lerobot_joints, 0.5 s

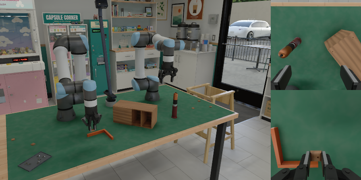R joints -9 3 124 127 90 -11, 516 -360 112, 1 -1 -100, 4 -100 1, 20. L joints 8 -2 95 93 90 8, 517 220 326, 0 -1 -100, 0 -100 1, 85. Camera 1676 -737 758, -81 48 -32, 51 86 0
{"right_j1.pos": -9.2, "right_j2.pos": 3.5, "right_j3.pos": 123.5, "right_j4.pos": 127.4, "right_j5.pos": 90.2, "right_j6.pos": -11.4, "right_grip.pos": 24, "left_j1.pos": 8.1, "left_j2.pos": -1.5, "left_j3.pos": 94.8, "left_j4.pos": 93.2, "left_j5.pos": 90.0, "left_j6.pos": 8.1, "left_grip.pos": 100}

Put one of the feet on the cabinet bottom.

{"right_j1.pos": 3.1, "right_j2.pos": 0.0, "right_j3.pos": 121.0, "right_j4.pos": 121.3, "right_j5.pos": 90.0, "right_j6.pos": -35.3, "right_grip.pos": 17, "left_j1.pos": 8.1, "left_j2.pos": -1.6, "left_j3.pos": 94.8, "left_j4.pos": 93.2, "left_j5.pos": 90.0, "left_j6.pos": 8.1, "left_grip.pos": 100}
